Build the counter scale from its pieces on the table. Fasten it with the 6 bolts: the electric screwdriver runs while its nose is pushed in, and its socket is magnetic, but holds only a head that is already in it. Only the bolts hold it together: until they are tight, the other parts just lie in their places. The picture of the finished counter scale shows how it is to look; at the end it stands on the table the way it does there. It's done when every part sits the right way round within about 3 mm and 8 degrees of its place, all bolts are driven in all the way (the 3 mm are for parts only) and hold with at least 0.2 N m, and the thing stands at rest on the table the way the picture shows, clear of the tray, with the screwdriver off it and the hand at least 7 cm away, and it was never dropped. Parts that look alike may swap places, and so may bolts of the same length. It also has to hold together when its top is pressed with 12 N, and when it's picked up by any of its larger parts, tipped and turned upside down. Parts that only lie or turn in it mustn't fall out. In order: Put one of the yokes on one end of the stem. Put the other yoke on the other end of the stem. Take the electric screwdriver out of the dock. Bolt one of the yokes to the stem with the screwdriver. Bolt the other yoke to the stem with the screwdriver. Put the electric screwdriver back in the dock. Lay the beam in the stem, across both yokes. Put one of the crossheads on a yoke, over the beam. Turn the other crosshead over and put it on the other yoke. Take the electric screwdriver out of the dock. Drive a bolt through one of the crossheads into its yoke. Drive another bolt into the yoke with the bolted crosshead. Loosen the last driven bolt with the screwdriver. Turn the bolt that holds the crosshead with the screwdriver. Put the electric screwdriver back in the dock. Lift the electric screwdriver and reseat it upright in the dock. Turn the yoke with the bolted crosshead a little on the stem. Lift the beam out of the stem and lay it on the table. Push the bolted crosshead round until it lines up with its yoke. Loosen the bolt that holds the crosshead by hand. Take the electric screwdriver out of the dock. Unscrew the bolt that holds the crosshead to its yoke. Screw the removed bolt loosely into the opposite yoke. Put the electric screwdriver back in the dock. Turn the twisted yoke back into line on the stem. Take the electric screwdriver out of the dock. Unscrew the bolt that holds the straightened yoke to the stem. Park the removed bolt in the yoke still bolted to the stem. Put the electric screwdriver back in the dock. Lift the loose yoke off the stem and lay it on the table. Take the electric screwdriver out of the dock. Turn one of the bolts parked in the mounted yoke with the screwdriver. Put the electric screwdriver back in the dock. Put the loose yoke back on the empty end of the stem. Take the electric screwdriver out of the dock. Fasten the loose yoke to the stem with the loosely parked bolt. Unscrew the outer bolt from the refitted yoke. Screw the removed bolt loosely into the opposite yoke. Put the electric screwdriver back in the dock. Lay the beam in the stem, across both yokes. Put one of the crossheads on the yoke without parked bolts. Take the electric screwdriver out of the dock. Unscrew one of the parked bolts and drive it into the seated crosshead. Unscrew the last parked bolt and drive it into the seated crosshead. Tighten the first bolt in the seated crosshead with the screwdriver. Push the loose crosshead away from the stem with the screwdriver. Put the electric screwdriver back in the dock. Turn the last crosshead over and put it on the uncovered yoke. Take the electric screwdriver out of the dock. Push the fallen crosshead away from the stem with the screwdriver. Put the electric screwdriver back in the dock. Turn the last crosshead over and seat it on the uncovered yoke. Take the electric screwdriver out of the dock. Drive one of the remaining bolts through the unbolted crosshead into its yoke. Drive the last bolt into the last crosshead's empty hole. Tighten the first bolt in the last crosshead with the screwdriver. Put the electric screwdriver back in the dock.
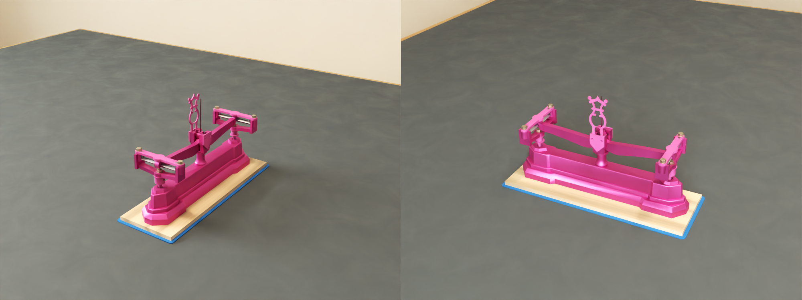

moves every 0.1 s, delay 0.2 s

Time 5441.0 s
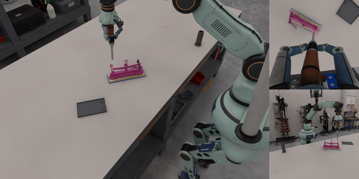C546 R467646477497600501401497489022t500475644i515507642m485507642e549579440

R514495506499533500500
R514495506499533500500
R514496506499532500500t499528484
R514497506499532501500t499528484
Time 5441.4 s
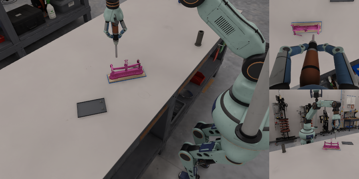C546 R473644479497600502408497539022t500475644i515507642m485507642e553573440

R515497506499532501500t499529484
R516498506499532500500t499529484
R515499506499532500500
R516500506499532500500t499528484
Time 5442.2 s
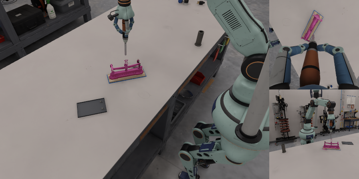C546 R486644484498600502483498599022t500475644i515507642m485507642e562564441

R514503505499533500500m520481483
R514503505499533500500i481485486
R513504505499532500500
R512504505499532500500t499529484
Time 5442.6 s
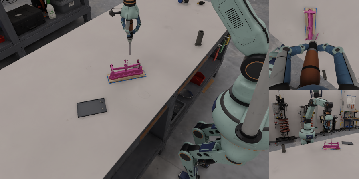C546 R492645487498600501533500595022t500475644i515507642m485507642e565562441

R512504504499532500500t499529484
R512505503500532500500t499529484
R511506502500532500500t499529484
R510506502499533500500t499529484
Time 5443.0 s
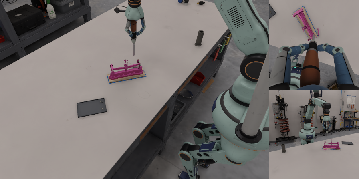C546 R497647489499600501569500572022t500475644i515507642m485507642e567560442

R508506501499532500500t499529484
R507507501500532500500t499529484
R506507500500533500500t499529484
R504507500499532500500t499529484
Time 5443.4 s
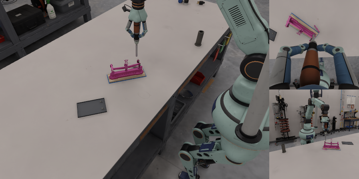C546 R501651489499600500595501530022t500475644i515507642m485507642e569559442

R503506500499528500500
R502505500500523500500
R502503500500517501500
R501502499500510501500
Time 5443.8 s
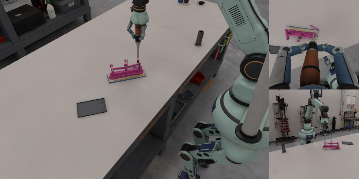C546 R503654489500600500599500485022t500475644i515507642m485507642e569559442

R501500499500504500500
hold
R500499500500500500500t499529484
hold
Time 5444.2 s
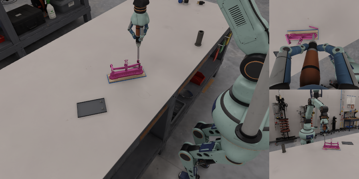C546 R503655489499600500596501472022t500475644i515507642m485507642e570559442

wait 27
Ri481485485
hold
hold
hold
hold
hold
hold
hold
hold
hold
hold
hold
hold
hold
R500500501
R499501501
R499502501
R500502501
R500502501
R500502501
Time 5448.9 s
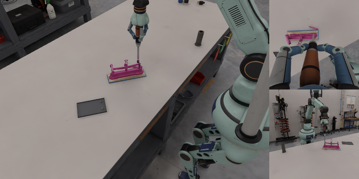C546 R503656490499600500596501472022t500475644i515507642m485507642e569560443

R500503500t499528484
R500499500
Rt499529484
hold
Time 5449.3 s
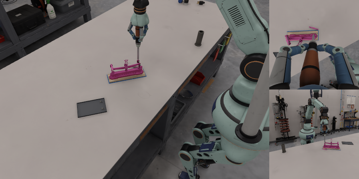C546 R503657490499600500596501472022t500475644i515507642m485507642e569560443

hold
hold
hold
hold
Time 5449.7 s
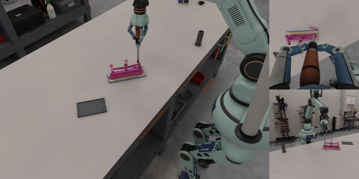C546 R503657490499600500596501472022t500475644i515507642m485507642e569560443

hold
hold
hold
hold
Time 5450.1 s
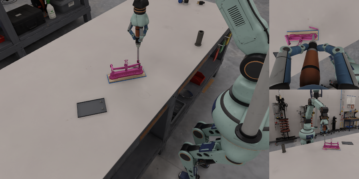C546 R503657490499600500596501472022t500475644i515507642m485507642e569560443

hold
hold
hold
hold
hold
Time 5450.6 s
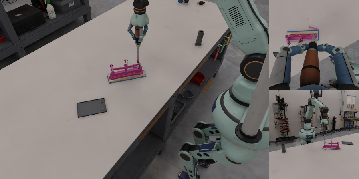C546 R503656490499600500596501472022t500475644i515507642m485507642e569560443

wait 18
Rt499529484
Rt499529484
Rt499529484
Rt499529484
Rt499529484
Rt499529484
R500499500500496500500t499529484
R500499500500489500500t499529484
R500499501500478500500t499529484
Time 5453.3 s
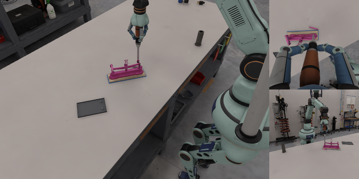C546 R503657490499600500596501473022t500475644i515507642m485507642e569560443

R501499502501466500500t499529484
R501499503501459500500t499529484
R500499502500456500500t499528484
R499499502500456500500i482484486
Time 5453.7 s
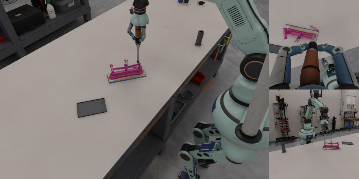C546 R503657491499600500599501513022t500475644i515507642m485507642e569560443

R499499502500456500500t499529484
R499499502500456500500t499529484
R499499501500456500500
R498499501500456500500t499528485
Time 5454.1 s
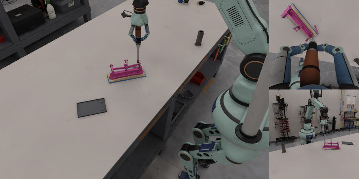C546 R503657491499600499569501572022t500475644i515507642m485507642e568561444

R498499501500456500500m520482483
R498499500500455500500t499529484
R498499500500456500500t499529484
R498499499500456500500t499529484
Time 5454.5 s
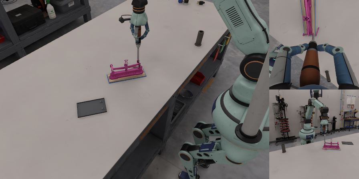C546 R502657492500600498508502600022t500475644i515507642m485507642e567562445

R498499499500456500500t499528484
R498499499500456500500t499529484
R499499499500455500500t499529484
R499499498500456500500t499529484
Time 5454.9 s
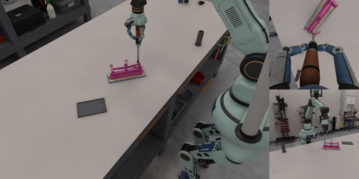C546 R501657492501600499444502583022t500475644i515507642m485507642e566563445

R499499498500456500500t499529484
R499499498500456500500t499529484
R500499498500456500500t499529484
R500499498500456500500t499529484
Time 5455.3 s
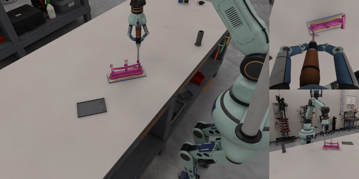C546 R501657491501600499407501537022t500475644i515507642m485507642e566563444

R500499498500456500500t499529484
R501499498500456500500
R501499498500456500500t499528484
R501499498501455500500
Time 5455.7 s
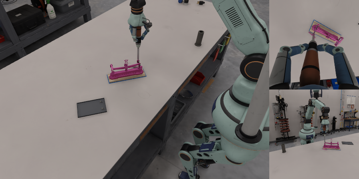C546 R500657490501600500404501471022t500475644i515507642m485507642e566562444

R502499498501456500500t499529484
R502499499500456500500
R502499500500455500500
R502499500501461500500
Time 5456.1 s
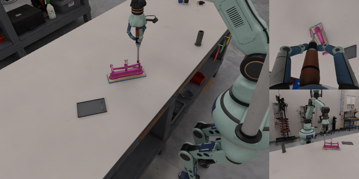C546 R501657489500600501451501413022t500475644i515507642m485507642e567561443

R502499499501470500500
R501499499500481500500m520481483
R500499500500492500500
hold
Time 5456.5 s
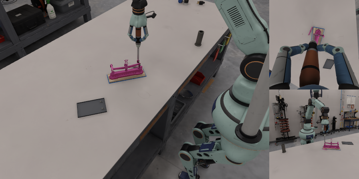C546 R502657489500600501502501400022t500475644i515507642m485507642e568560442

Rt499528484
hold
hold
Rt499529484
